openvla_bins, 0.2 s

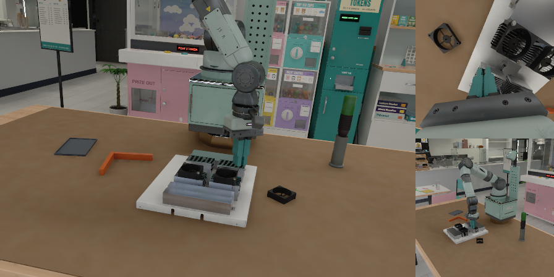R 86 58 898, -7 94 32, -91 8 -42, 6. Camera 428, 7 -94 -33

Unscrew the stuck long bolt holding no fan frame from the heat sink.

128 128 128 128 128 128 57
